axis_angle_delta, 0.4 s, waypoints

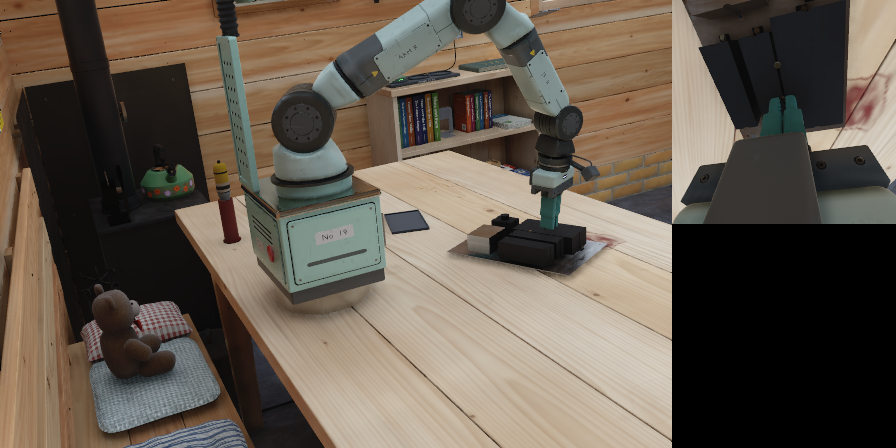R 488 -114 77, -4 9 -99, 90 43 0, 6. Camera -417 -1296 622, 32 89 -33, 92 -37 -11

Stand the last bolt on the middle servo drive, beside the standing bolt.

position: 0.0 0.0 -0.5; rotation: 0.77 0.63 0.07 0.5; gripper: 0.0
